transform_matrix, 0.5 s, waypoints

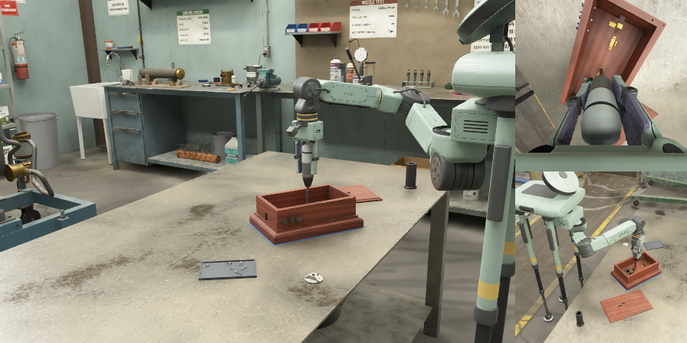R 667 0 951, -1 0 -100, 98 -20 -1, 35. Base. Camera -55 1309 1359, 55 -79 -27, -82 -57 -3
matrix: 0.197 0.980 -0.008 0.667 0.980 -0.197 0.002 0.000 0.000 -0.008 -1.000 0.951; gripper: 0.035
base: 0.000 0.000 0.000

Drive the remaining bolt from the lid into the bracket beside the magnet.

matrix: 0.197 0.980 -0.007 0.668 0.980 -0.197 0.002 0.000 0.001 -0.007 -1.000 0.947; gripper: 0.000
